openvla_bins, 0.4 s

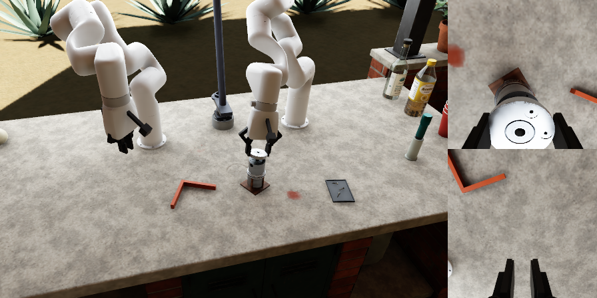R -300 -16 1108, -1 79 61, -50 53 -69, 17. L 119 2 1263, -11 91 39, -97 -1 -25, 61. Camera 930, 0 -80 -61

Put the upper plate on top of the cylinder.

128 128 128 128 128 128 49 127 132 131 126 127 130 149
